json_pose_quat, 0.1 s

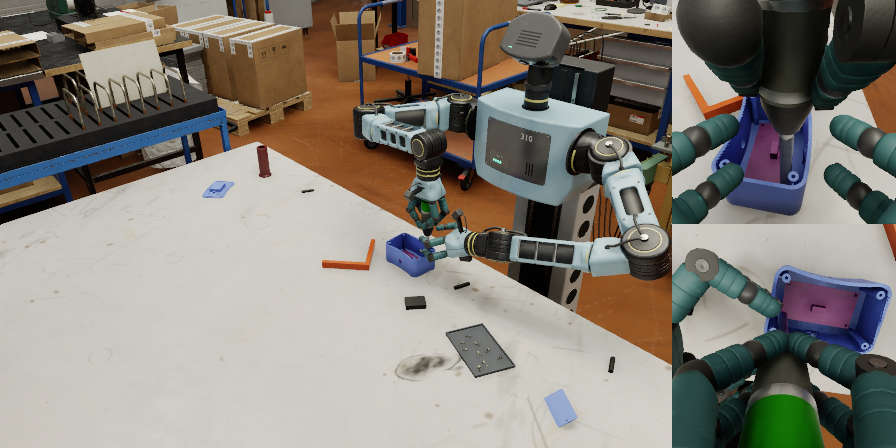R 375 -62 142, 0 0 -100, 17 -98 0, 0, tips 21 -4 126, 19 8 128, -19 11 129, -19 -13 130. L 375 -51 95, 10 -95 -30, -99 -10 0, 53, tips 19 35 118, 19 -35 118, -19 -35 118, -19 35 118. Base. Camera 1330 863 929, -50 -70 -51, -79 61 -6
{"right": {"position": [0.375, -0.062, 0.142], "rotation": [0.002, -0.996, -0.087, 0.000], "gripper": 0.000, "thumb": [0.021, -0.004, 0.126], "index": [0.019, 0.008, 0.128], "middle": [-0.019, 0.011, 0.129], "ring": [-0.019, -0.013, 0.130]}, "left": {"position": [0.375, -0.051, 0.095], "rotation": [0.396, 0.599, -0.540, 0.439], "gripper": 0.053, "thumb": [0.019, 0.035, 0.118], "index": [0.019, -0.035, 0.118], "middle": [-0.019, -0.035, 0.118], "ring": [-0.019, 0.035, 0.118]}, "base": [0.000, 0.000, 0.000]}

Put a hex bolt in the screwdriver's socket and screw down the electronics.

{"right": {"position": [0.377, -0.062, 0.142], "rotation": [0.002, -0.996, -0.086, 0.001], "thumb": [0.018, 0.009, 0.118], "index": [0.019, -0.021, 0.107], "middle": [-0.019, -0.021, 0.106], "ring": [-0.019, 0.022, 0.106]}, "left": {"position": [0.373, -0.018, 0.101], "rotation": [0.351, 0.640, -0.562, 0.389], "gripper": 0.054, "middle": [-0.019, -0.036, 0.118]}}
